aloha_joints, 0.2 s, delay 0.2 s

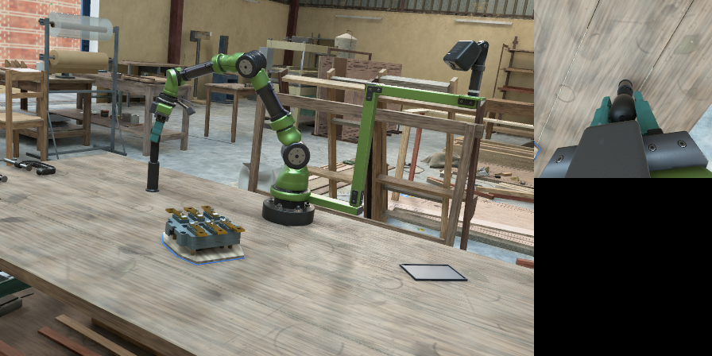R joints 53 28 -35 86 8 70 -64, 126 -489 193, 16 -21 -96, -77 -64 1, 37. Camera 1481 820 532, -83 -51 -23, -54 83 10
[0.925, 0.488, -0.616, 1.507, 0.147, 1.221, -1.114, 0.40]

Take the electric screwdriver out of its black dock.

[0.931, 0.484, -0.615, 1.495, 0.140, 1.245, -1.121, 0.00]
